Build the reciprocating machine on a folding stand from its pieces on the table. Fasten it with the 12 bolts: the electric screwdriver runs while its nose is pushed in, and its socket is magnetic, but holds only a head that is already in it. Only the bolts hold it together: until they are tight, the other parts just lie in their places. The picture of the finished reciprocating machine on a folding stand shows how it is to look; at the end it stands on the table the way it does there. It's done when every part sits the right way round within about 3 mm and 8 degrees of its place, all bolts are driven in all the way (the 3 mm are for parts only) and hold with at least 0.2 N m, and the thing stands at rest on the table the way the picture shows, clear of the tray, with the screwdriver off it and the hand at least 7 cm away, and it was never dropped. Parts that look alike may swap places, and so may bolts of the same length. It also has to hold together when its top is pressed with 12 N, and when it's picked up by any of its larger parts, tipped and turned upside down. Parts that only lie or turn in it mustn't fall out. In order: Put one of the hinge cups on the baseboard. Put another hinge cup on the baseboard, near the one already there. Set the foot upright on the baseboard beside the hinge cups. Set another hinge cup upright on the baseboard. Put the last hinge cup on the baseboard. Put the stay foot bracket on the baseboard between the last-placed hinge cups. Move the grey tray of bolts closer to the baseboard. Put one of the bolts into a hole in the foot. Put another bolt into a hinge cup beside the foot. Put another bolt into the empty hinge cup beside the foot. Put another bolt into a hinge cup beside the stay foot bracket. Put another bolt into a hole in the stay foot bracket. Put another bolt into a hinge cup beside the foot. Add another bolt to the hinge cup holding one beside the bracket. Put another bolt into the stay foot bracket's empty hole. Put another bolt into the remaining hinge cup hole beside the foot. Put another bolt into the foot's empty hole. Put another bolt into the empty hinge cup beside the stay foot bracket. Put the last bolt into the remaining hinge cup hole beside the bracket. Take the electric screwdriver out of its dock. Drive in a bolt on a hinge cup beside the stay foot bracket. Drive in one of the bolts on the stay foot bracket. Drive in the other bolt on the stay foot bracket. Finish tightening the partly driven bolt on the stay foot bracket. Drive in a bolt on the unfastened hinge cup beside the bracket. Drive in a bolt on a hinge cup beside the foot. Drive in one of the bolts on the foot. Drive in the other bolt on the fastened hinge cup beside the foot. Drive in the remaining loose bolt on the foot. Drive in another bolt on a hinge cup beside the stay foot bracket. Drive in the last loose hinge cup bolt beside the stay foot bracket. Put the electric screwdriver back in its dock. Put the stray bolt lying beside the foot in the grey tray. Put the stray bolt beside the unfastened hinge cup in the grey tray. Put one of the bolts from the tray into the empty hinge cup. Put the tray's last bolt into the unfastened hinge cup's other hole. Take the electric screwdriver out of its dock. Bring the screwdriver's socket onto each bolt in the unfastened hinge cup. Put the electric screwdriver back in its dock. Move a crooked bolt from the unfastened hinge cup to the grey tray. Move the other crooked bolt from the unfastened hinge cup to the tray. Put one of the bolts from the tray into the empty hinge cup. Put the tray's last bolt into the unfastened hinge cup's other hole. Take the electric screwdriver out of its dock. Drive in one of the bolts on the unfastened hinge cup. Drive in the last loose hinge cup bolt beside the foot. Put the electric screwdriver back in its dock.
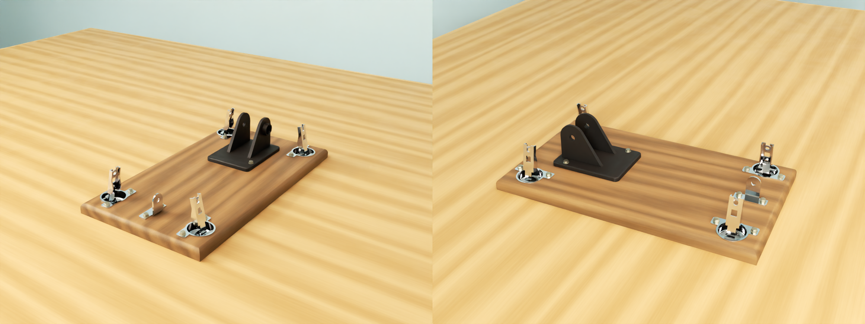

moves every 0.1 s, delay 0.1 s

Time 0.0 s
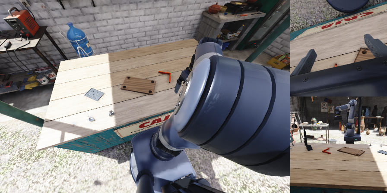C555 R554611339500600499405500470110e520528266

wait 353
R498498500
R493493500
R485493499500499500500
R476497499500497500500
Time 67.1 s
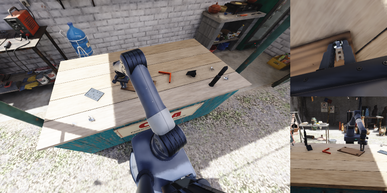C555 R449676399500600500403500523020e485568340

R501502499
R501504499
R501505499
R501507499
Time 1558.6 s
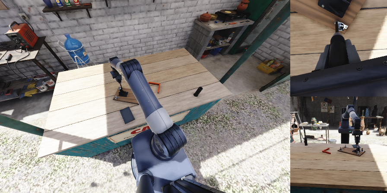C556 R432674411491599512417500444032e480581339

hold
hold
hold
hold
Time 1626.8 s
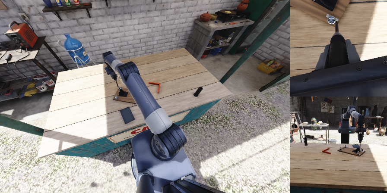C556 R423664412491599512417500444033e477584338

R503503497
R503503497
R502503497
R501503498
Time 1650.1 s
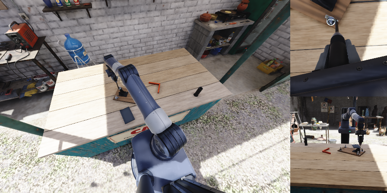C556 R422671413491599512417500444033e476589339

R501500499
hold
hold
R502499500
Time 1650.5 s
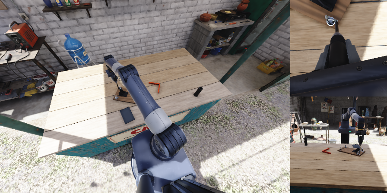C556 R422671413491599512417500444033e476589339

R501500500
hold
R501500499
hold
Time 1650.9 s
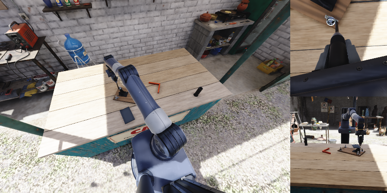C556 R422671413491599512417500444033e475590340

hold
hold
hold
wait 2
R501501499
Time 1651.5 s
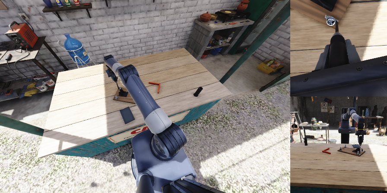C556 R422671413491599512417500444033e475590340

R501502499
R501503499
R501503499
R501503500
R501504500
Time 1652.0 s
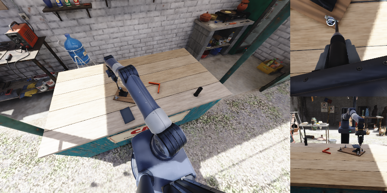C556 R422672413491599512417500444033e475590340

hold
R501502499
R501502499501500500500
hold
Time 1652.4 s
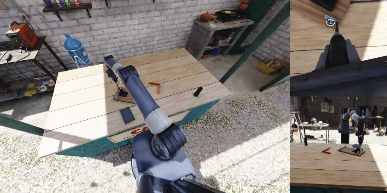C556 R422673413491599512417500444033e475591340

hold
hold
hold
hold
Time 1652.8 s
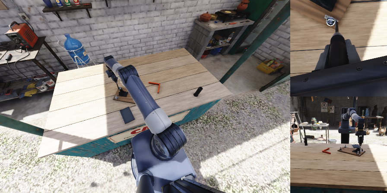C556 R422673413491599513417500444032e475590340

hold
hold
hold
hold
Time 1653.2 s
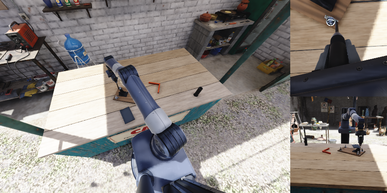C556 R422673413491599513418500443032e475590340

hold
hold
hold
hold
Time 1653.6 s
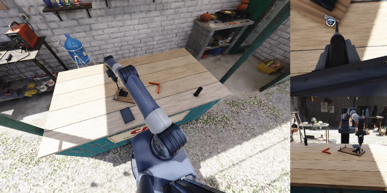C556 R422673413491599513418500443032e475590340

hold
hold
hold
hold
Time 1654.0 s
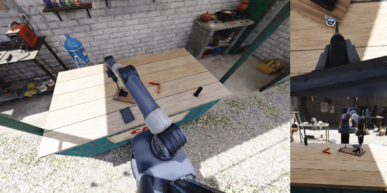C556 R422673413491599513418500443032e475590340

hold
hold
hold
hold
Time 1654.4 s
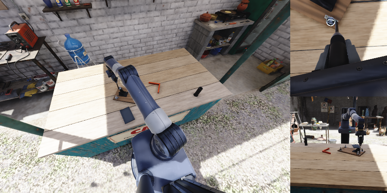C556 R422673413491599513417500444032e475590340

hold
hold
hold
hold
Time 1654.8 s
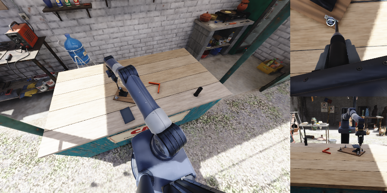C556 R422673413491599513417500444032e475590340

hold
hold
hold
hold
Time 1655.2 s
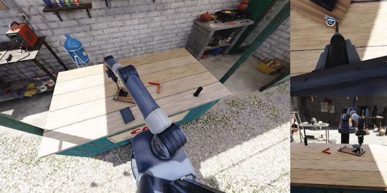C556 R422673413491599513417500444032e475590340

hold
hold
hold
R501502500
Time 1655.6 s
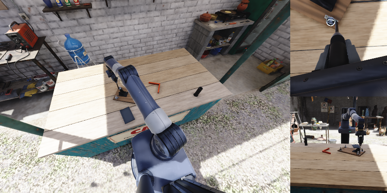C556 R422673413491599513417500444032e475590340

R501503499
hold
R501503500
R501504500
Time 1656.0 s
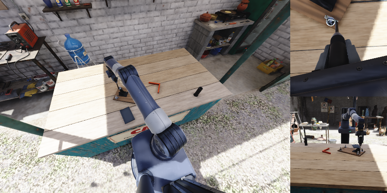C556 R422673413491599513417500443032e475590340

hold
R502503499
hold
hold
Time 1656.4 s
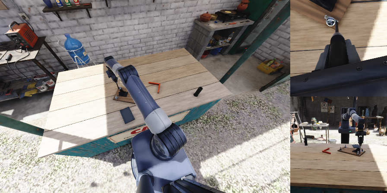C556 R422673413491599513418500443032e475590340

R501504500
hold
hold
hold
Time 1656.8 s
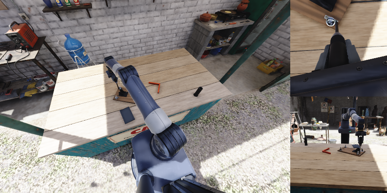C556 R422674413491599513417500443032e475591340

hold
hold
hold
hold
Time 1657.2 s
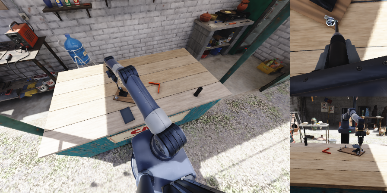C556 R422674413491599513418500443032e475591340

R502503499
hold
hold
hold
